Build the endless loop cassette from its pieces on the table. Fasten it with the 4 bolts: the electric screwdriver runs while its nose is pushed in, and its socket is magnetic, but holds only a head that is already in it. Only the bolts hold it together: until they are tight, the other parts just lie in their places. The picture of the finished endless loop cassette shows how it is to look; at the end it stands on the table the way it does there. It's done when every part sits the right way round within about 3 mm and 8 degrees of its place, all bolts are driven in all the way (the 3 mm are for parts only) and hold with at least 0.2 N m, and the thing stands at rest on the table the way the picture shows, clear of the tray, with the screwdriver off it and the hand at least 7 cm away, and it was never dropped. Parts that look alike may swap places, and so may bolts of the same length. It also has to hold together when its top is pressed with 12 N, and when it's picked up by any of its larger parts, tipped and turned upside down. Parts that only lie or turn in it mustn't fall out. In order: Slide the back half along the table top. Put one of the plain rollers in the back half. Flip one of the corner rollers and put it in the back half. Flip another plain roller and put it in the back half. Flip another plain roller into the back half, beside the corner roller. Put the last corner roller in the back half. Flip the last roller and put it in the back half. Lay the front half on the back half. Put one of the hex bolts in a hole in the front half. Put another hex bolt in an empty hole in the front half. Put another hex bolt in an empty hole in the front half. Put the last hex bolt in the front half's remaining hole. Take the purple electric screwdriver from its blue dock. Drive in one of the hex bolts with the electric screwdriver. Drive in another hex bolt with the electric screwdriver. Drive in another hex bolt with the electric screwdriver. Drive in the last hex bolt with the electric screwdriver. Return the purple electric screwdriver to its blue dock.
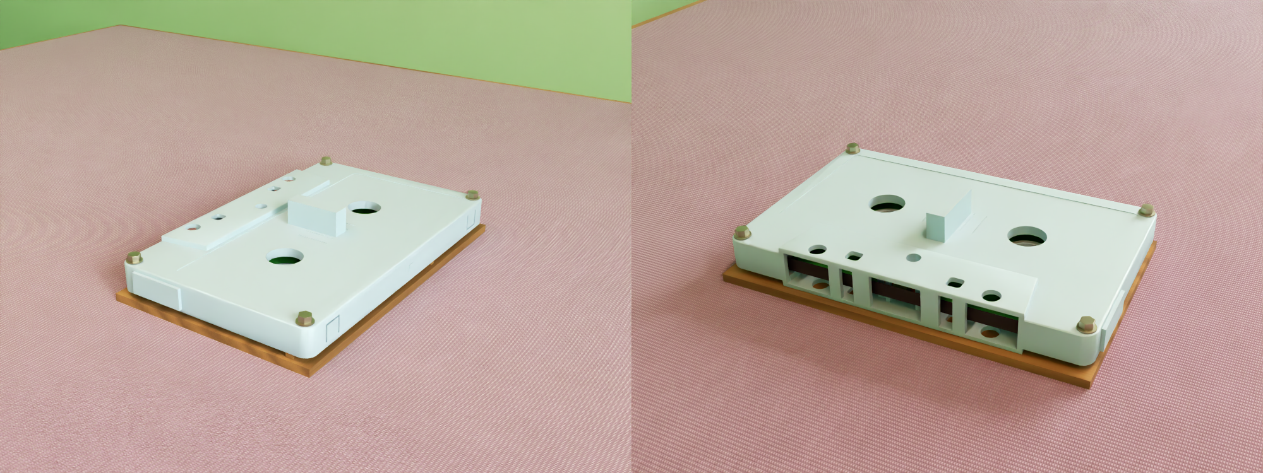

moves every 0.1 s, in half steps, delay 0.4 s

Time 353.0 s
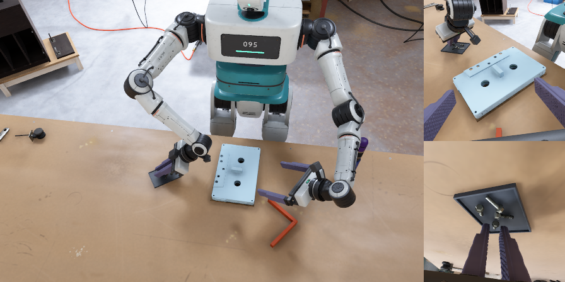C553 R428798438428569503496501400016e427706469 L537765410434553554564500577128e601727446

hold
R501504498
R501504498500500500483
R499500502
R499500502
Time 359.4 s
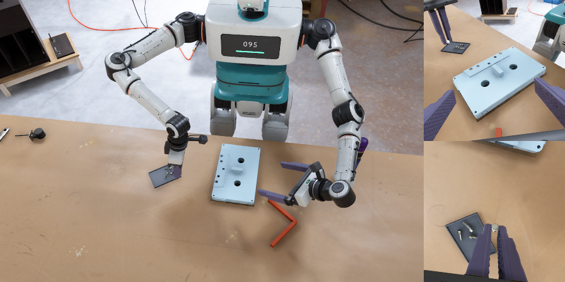C553 R455781424494600496489496401010e411697482 L537765410434553554564500577128e601727446

R567492462498502463500
R560502469498502463500
R547512475498504463500
R530528486497504467500
R516540494498502473500
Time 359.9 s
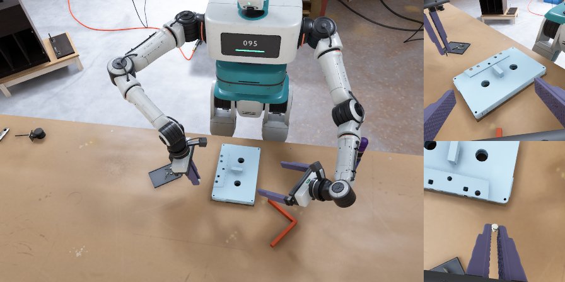C553 R474779414528596493486497401010e413703479 L537765410434553554564501577128e600726446

R506540499500502481500
R500532500499500490500
R500516500
hold
hold
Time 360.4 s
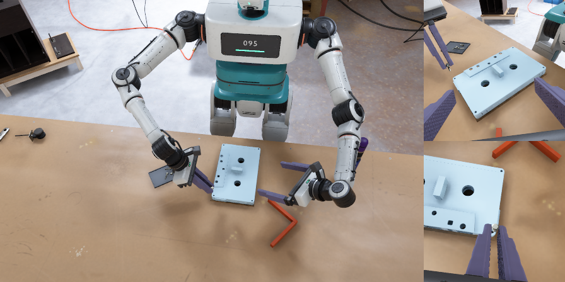C553 R483785409555583492484501401010e414714482 L537765410434553554564500577128e601727446

hold
hold
hold
hold
hold
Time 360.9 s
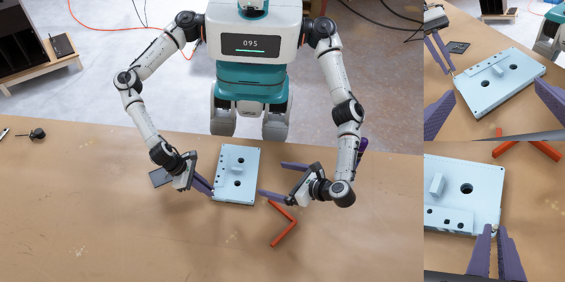C553 R484788409557582491484501401010e414716482 L537765410434553554564500577128e601727446

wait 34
R500504500
R502510501
R502512501
R502508501
R502506501
hold
R500504500
R500504500
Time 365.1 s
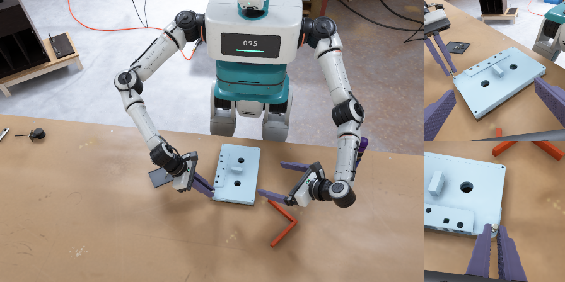C553 R484790409557582491484500401010e414717482 L537765410434553554564500577128e600727446

R500506500
R500506500
R500508500
R500512500
R500500500500500500500
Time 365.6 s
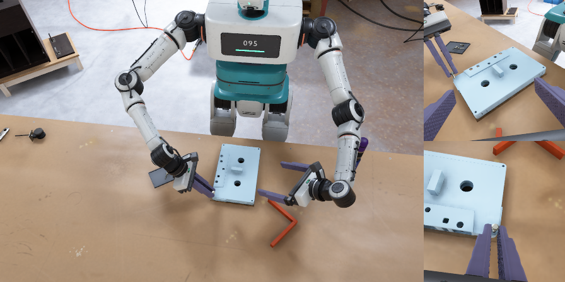C553 R484791409557582491484500401010e414717482 L537765410434553554564500577128e600726446

hold
R501500498
hold
hold
hold
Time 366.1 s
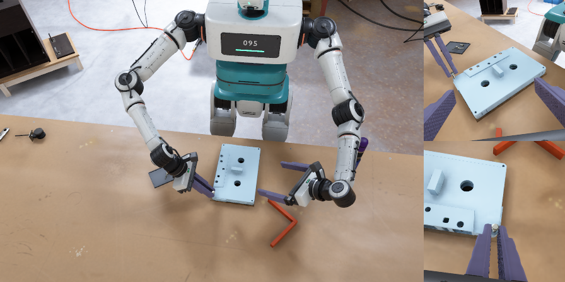C553 R484791409557582491484500401010e414717482 L537765410434553554564500577128e600727446

hold
hold
hold
hold
hold
hold
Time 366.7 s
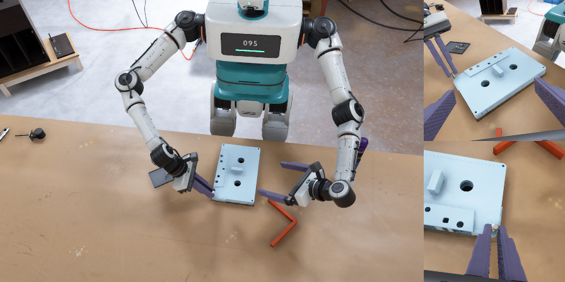C553 R484791409557582491484500401010e414717482 L537765410434553554564500577128e600727446

hold
hold
hold
hold
hold
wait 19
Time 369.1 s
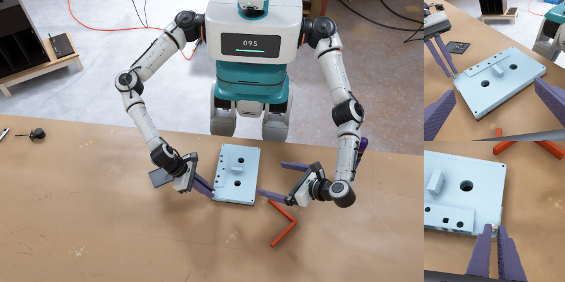C553 R484791409557582491484500401010e414717482 L537765410434553554564500577128e600727446

R501502498
hold
hold
R503504499
R504502500
R503502502
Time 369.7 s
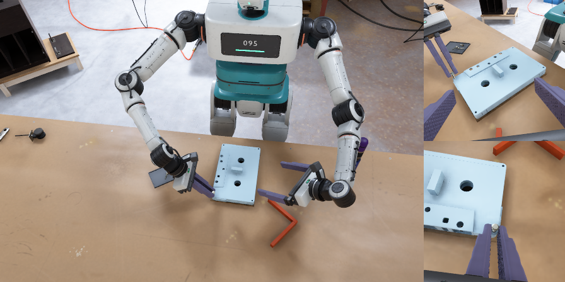C553 R484791409557582491484501401010e415717482 L537765410434553554564500577128e600726446

hold
R501502503
R499502502
hold
R498502499
hold
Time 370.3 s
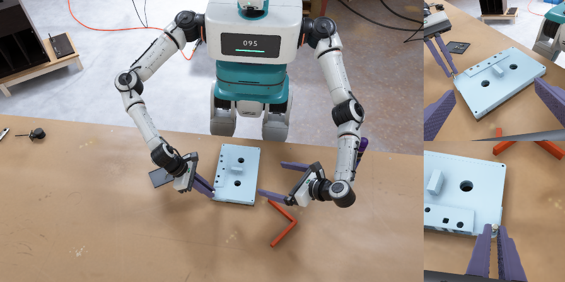C553 R484791409557582491484500401010e414717482 L537765410434553554564500577128e600727446

R499500497
hold
R502500497
hold
R501500498
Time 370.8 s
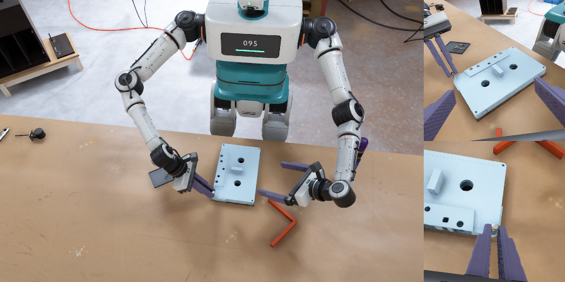C553 R484792409557582491484500401010e414718482 L537765410434553554564500577128e600727446

hold
hold
R500502500
R501506498
R501508498
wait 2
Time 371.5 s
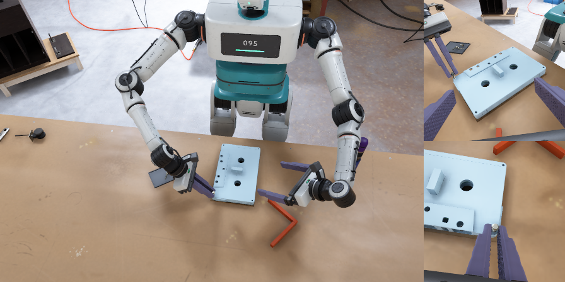C553 R484792409557582491484501401010e415718482 L537765410434553554564500577128e600726446

hold
hold
hold
hold
hold
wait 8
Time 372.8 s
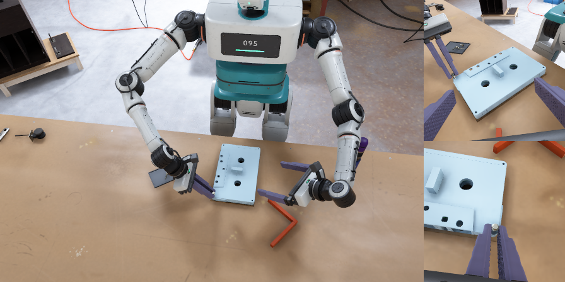C553 R484793409557582491484501401010e415718482 L537765410434553554564500577128e600727446

hold
hold
hold
hold
hold
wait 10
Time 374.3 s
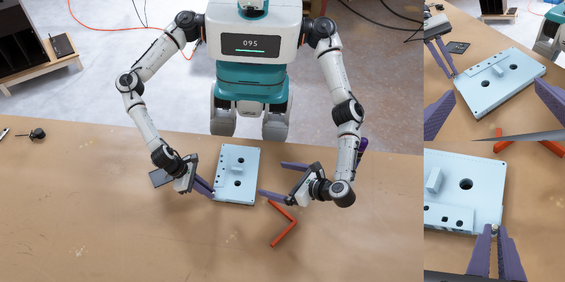C553 R484793409557582491484501401010e415718482 L537765410434553554564500577128e600727446

hold
hold
hold
hold
hold
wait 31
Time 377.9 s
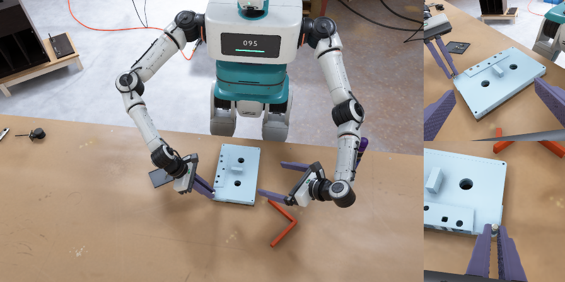C553 R484793409557582491484501401010e415718482 L537765410434553554564500577128e600727446

hold
hold
hold
hold
hold
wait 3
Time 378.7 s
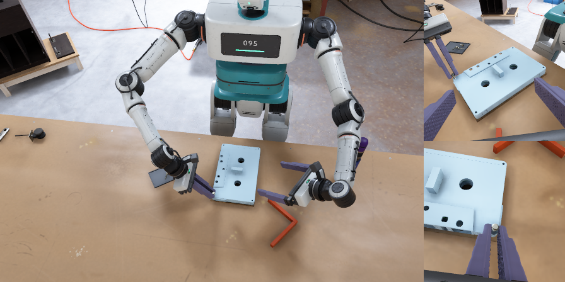C553 R484793409557582491484501401010e415718482 L537765410434553554564500577128e600727446

hold
hold
hold
hold
hold
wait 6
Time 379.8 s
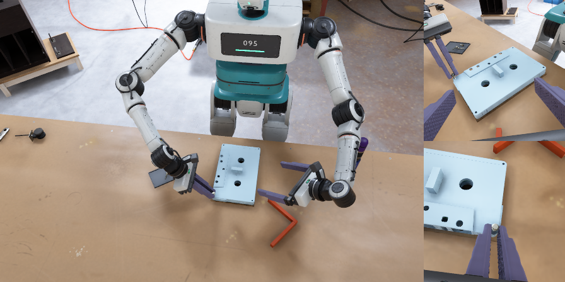C553 R484793409557582491484501401010e415718482 L537765410434553554564500577128e600727446

hold
hold
hold
hold
hold
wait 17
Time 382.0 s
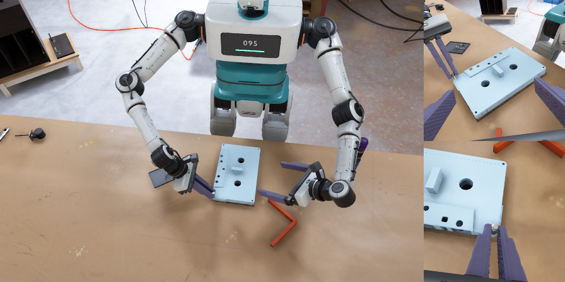C553 R484793409557582491484500401010e415718482 L537765410434553554564500577128e600727446

hold
hold
hold
hold
hold
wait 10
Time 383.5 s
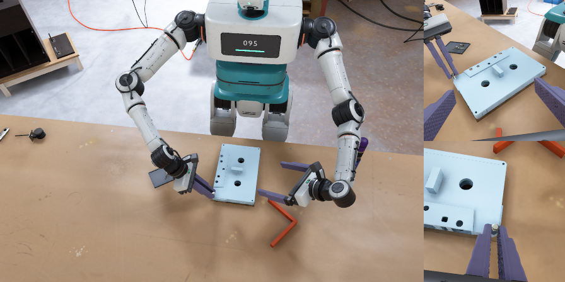C553 R484793409557582491484500401010e415718482 L537765410434553554564500577128e600727446

hold
R500500500500500500515
R500500500500500500508
hold
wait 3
R500494500502502501500
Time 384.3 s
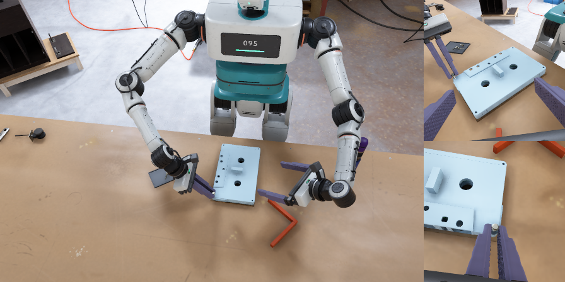C553 R484793409557582491484501401010e415718482 L537765410434553554564500577128e600727446

R500480500503506502500
R497468501507512504500
R496466502511520509500
R496468502516526512500
R496472500517528514500
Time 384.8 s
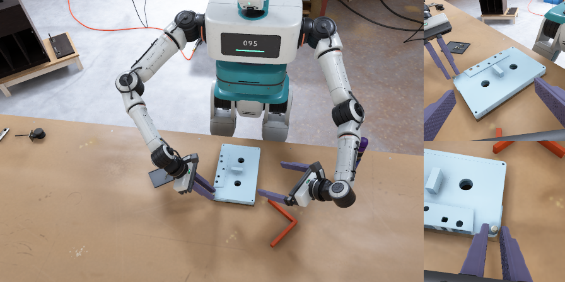C553 R484792409557582491483501401018e414717482 L537765410434553554564500577128e600727446

R496474500516530512500
R496474500515532514500
R496474500515532514500
R494476501513532513500
R491482504513532513500
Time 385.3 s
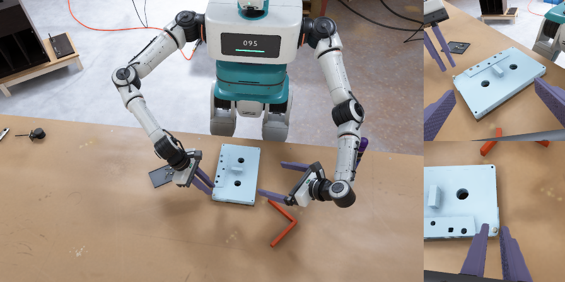C553 R483783410546588490462510408018e414708480 L537765410434553554564500577128e600727446

R485490509510532514500
R480498516510534514500
R476504518510534514500
R475506520507534514504
R474508522506534513500e496480502
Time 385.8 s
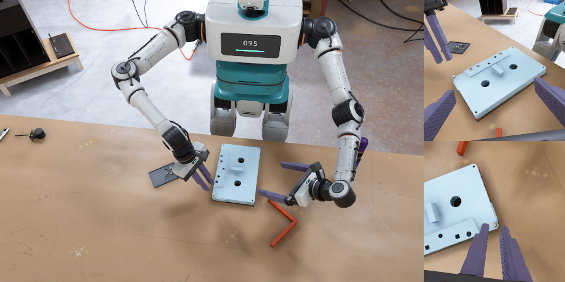C553 R481777410532594490434514426018e416701477 L537765410434553554564500577128e600726446

R473506520506534513500
R473506520506534513500
R473506520505534515504
R474506519503536514497
R475506520501536513500
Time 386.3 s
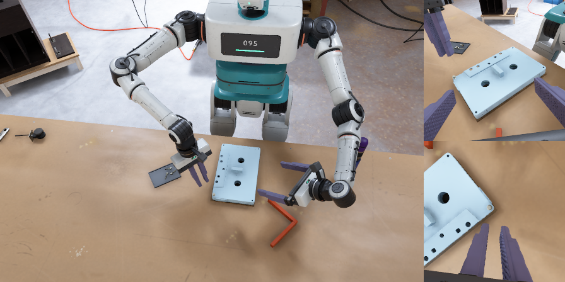C553 R474778416516598489413509452018e415696478 L537764410434553554564500577128e600726446

R475506520501534513500
R475504520500534514500
R475504520499534513500
R474504522496534514500
R474504522496536514500
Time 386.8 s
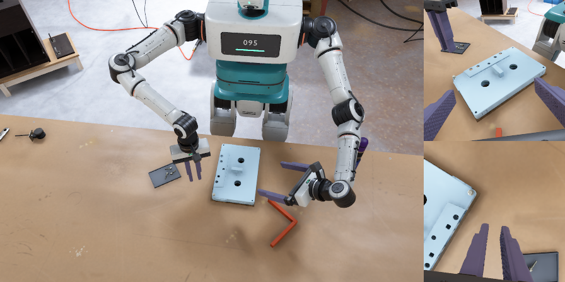C553 R467780422500599490401498483019e415694478 L537765410434553554564500577128e600726446

R474504522496536514504
R474504522496534514500e508492495
R476504523493534515500 Le502504501
R475504520493534515500
R475502520491532513497
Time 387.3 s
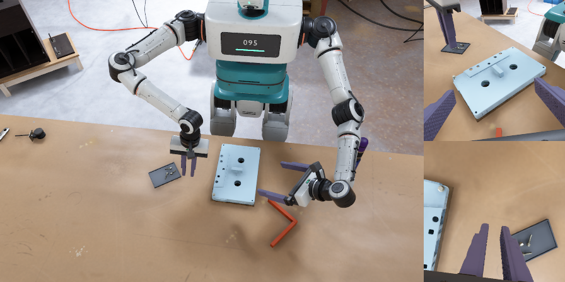C553 R460781428484598490402485516019e415693478 L537765410434553554564500577128e600726446

R474506522491532513500
R475504520489534514500
R475504520489534514500
R475504520486532515500
R474504522486530515500
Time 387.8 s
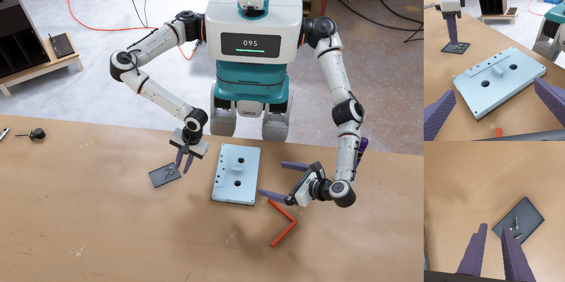C553 R453782434468594491415476547023e417691476 L537765410434553554564500577128e600727446

R474504522486530515500
R475502520484530514504
R477502521483530515500
R474502522483530515500
R477504521481530514500
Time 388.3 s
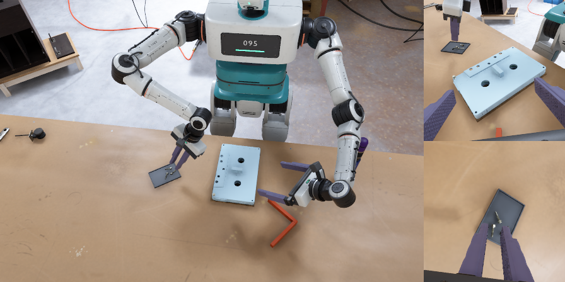C553 R447783440453588491437473573021e418693475 L537765410434553554564500577128e600727446

R481508514480528513500
R487514509479528515500
R492520505480528516500
R494522501480524516500
R496524500480522513503
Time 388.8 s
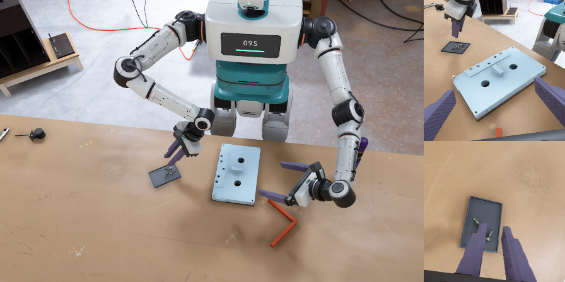C553 R441784445439579492464481591025e420697474 L537765410434553554564500577128e600727446

R498526499482518510500
R498526499488512507500
R500522500495506504500
R500512500497502501495
hold
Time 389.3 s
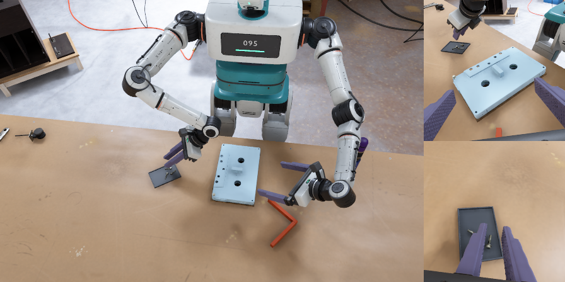C553 R439790446427569494488496599025e427705469 L537765410434553554564500577128e600727446

hold
R500500500500500500505
hold
hold
hold
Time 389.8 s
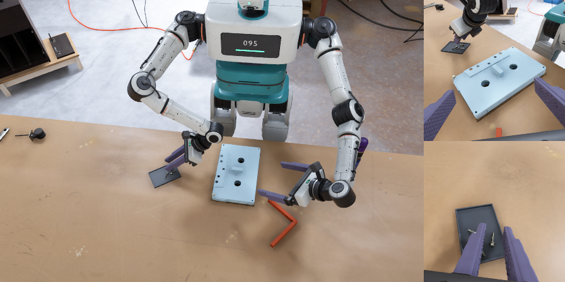C553 R439794446426567494493500600026e429708469 L537765410434553554564500577128e600727446

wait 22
R500502500500500500494
R500506500
R501510503
R501510503500498500504
R502512501
R501512498
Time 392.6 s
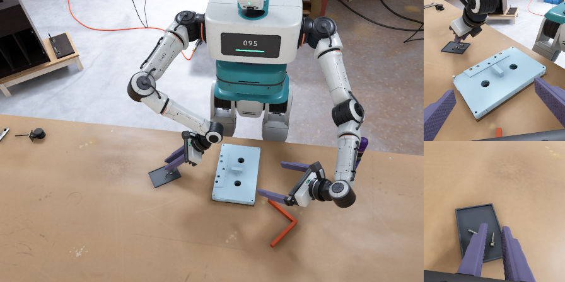C553 R439794446425566495493500600023e429708469 L537765410434553554564500577128e600727446

R501510498
R500510500
R500508500
R500506500
R500506500
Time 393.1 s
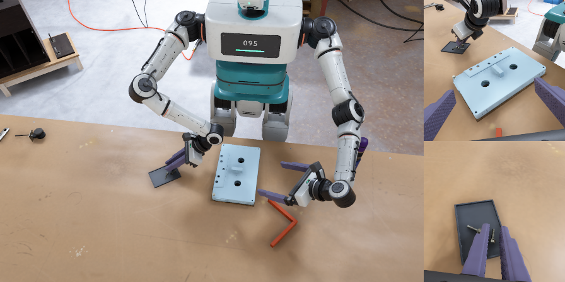C553 R439797446425566494492500600017e430710469 L537765410434553554564500577128e600727446

R500506500
R498504499
R498502499
R500504500
R500504500500500500483
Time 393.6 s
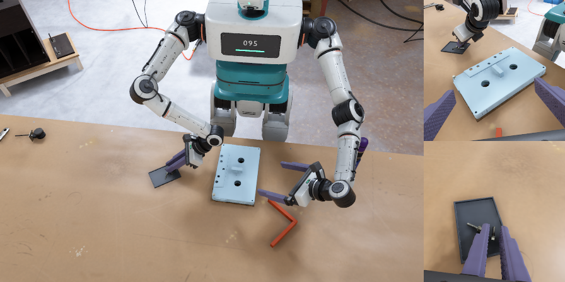C553 R439799446425566494492500600017e430711469 L537765410434553554564500577128e600727446

R500500500
hold
hold
hold
hold
hold
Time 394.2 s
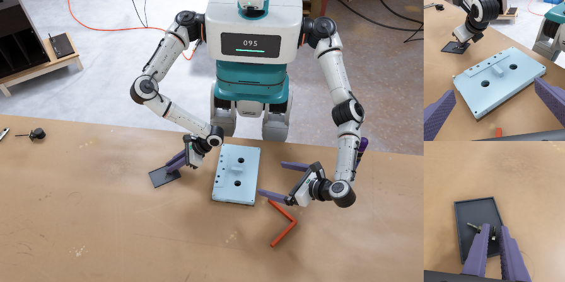C553 R439799446425566494492500600012e430711469 L537765410434553554564500577128e600727446

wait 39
R500490500499500497500
R502470501500500493500
R504450500501500487500
R508436498503500476500
R521438492503500469500
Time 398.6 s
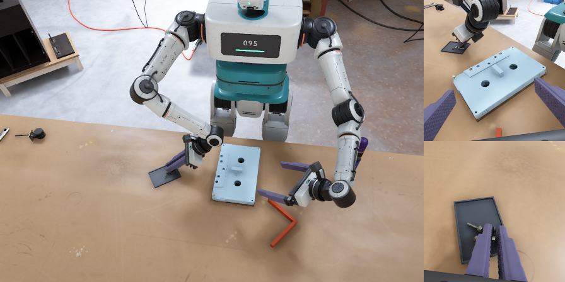C553 R439799446426567494492500600010e429711469 L537765410434553554564500577128e600727446

R543454480504500467500
R567474467505500466500
R582490457505500463500
R590498453502500463500e518498487
R591498451502500463500 Le500500500
